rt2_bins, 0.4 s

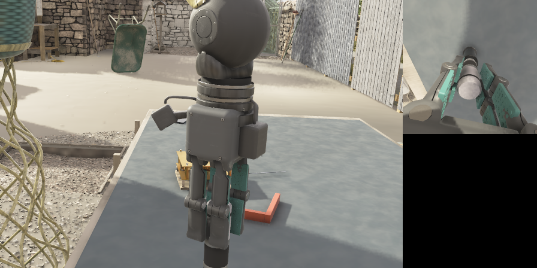R 671 -691 186, -1 0 -100, 49 87 0, 30. Camera 646 -1186 428, 0 97 -26, 100 1 5

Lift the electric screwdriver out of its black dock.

0 128 129 162 128 128 128 233
